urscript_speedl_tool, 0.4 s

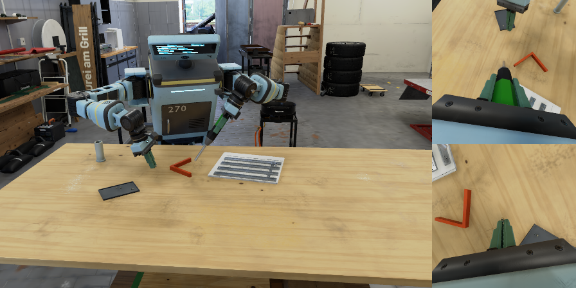R -274 586 1332, 30 95 5, -31 15 -94, 2. L -6 444 1362, -57 82 -9, -5 8 100, 33. Base. Camera 681, -1 35 94, 100 2 0

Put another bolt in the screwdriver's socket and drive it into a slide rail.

speedl(in_tool([0.200, -0.081, 0.080, 0.19, 0.55, -0.77]), a=5) # right
rq_move(255) # right
speedl(in_tool([-0.001, 0.002, 0.014, 0.00, 0.00, 0.00]), a=5) # left
rq_move(255) # left
set_base([0.000, 0.000, 0.000])
